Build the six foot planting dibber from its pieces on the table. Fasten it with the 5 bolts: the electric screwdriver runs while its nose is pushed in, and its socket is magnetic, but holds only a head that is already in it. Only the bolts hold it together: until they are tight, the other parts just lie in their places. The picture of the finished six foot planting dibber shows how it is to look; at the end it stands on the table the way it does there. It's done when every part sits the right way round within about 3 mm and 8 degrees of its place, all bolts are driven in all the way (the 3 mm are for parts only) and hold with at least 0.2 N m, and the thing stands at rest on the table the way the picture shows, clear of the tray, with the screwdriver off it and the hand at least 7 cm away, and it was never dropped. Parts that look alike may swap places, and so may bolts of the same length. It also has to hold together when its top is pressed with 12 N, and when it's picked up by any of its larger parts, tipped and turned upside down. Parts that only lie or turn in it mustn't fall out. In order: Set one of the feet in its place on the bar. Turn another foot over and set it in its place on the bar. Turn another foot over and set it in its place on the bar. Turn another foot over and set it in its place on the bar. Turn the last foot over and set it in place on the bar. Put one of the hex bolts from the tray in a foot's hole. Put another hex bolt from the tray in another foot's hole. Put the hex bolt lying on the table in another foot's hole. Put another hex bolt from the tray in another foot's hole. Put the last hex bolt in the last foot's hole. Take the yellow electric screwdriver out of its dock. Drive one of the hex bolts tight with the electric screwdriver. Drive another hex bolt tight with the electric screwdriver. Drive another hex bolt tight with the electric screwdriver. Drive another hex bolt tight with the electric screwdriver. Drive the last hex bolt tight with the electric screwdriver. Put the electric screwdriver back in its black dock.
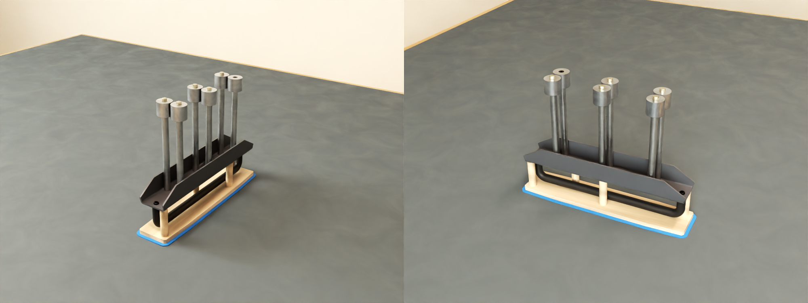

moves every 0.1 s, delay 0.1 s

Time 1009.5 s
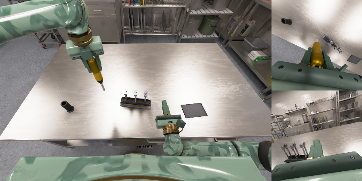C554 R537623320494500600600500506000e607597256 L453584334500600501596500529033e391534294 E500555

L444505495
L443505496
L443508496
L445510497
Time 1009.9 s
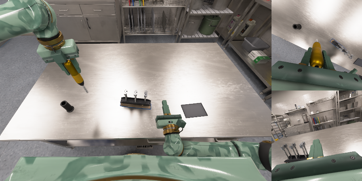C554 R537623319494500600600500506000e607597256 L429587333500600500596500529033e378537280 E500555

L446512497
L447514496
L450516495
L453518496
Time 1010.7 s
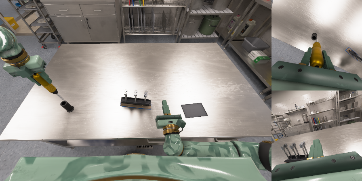C554 R537623319494500600600500506000e608597256 L392603330500600500596500529033e368543261 E500555

L493512498
L498508498
hold
hold
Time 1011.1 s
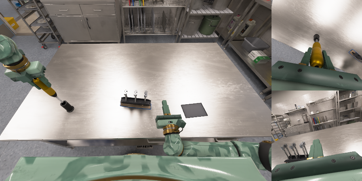C554 R537623319494500600600500506000e607597256 L390607329500600500596500529033e367544260 E500555

hold
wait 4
L501499500500500501500
hold
hold
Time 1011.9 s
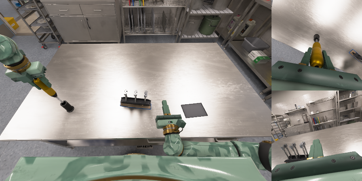C554 R537623319494500600600500506000e607597256 L391607329499600500596501529033e368544261 E500555

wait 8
L500500499
L500503499
L500509499
L500514499
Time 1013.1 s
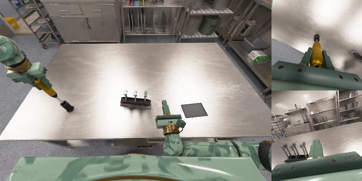C554 R537623319494500600600500506000e607597256 L390609329499600500596501529033e368545261 E500555

L500520499
L501524500
L501526500
L500525500
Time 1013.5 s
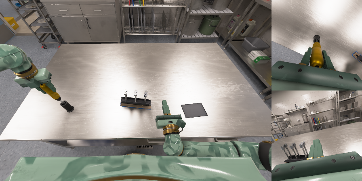C554 R537623319494500600600500506000e607597256 L391619329499600500596501529033e368548262 E500555

L500522500
L500517500
L501512500
L501508499
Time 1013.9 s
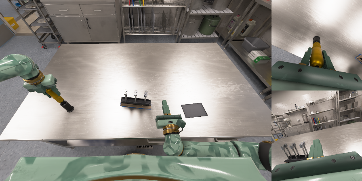C554 R537623319494500600600500506000e607597256 L391628329499600500596501529033e370551263 E500555

L500504499
L500502499
L500501500
hold
